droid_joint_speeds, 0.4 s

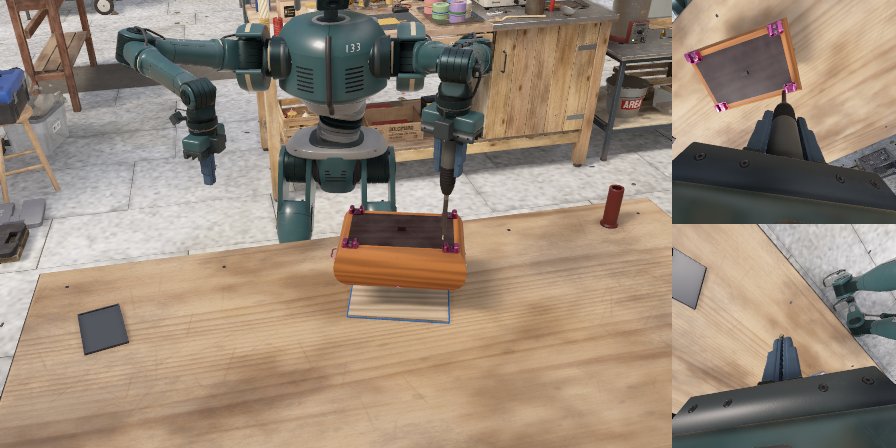R joints 117 53 -116 105 -76 83 155, 451 -261 272, 0 -1 -100, -95 31 0, 2. L joints 108 24 -95 41 99 -104 -15, 610 272 386, -1 -1 -100, 53 85 -1, 32. Torso joints 415. Base. Camera 1807 141 994, -85 -7 -53, -7 100 -3

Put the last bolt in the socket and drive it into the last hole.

[0.00, 0.00, 0.00, 0.00, 0.00, 0.00, 0.00, 1.00, -0.04, -0.07, -0.01, -0.25, -0.04, 0.01, -0.18, 1.00, 0.000, 0.000, 0.000, 0.000]
